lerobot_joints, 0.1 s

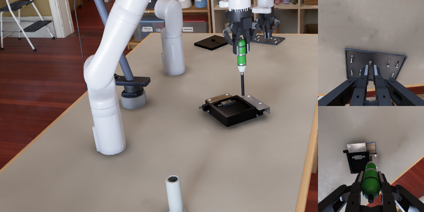R joints 28 34 -25 76 14 73 76, 439 18 240, -1 0 -100, 77 64 -1, 31. L joints -57 46 -15 94 25 38 126, 406 733 41, 2 12 -99, -99 16 0, 10. Camera 810 -1582 851, -36 82 -44, 93 35 -12
{"right_j1.pos": 28.1, "right_j2.pos": 33.5, "right_j3.pos": -24.8, "right_j4.pos": 76.4, "right_j5.pos": 13.8, "right_j6.pos": 73.4, "right_j7.pos": 76.5, "right_grip.pos": 36, "left_j1.pos": -56.7, "left_j2.pos": 45.9, "left_j3.pos": -15.3, "left_j4.pos": 94.4, "left_j5.pos": 24.9, "left_j6.pos": 37.7, "left_j7.pos": 126.4, "left_grip.pos": 12}

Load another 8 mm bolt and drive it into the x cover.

{"right_j1.pos": 28.1, "right_j2.pos": 33.7, "right_j3.pos": -24.7, "right_j4.pos": 76.8, "right_j5.pos": 13.9, "right_j6.pos": 72.8, "right_j7.pos": 76.4, "right_grip.pos": 0, "left_j1.pos": -56.7, "left_j2.pos": 45.9, "left_j3.pos": -15.3, "left_j4.pos": 94.4, "left_j5.pos": 24.9, "left_j6.pos": 37.7, "left_j7.pos": 126.4, "left_grip.pos": 12}
